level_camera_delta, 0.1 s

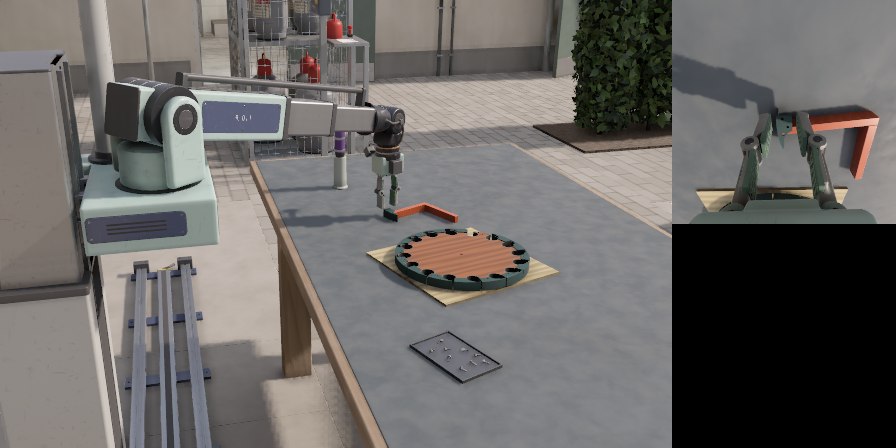R 136 683 1904, 1 100 1, 85 -2 53, 29. Base. Camera 728, 0 37 93, 100 1 0

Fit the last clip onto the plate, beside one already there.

R501505500499497501500 B500500500
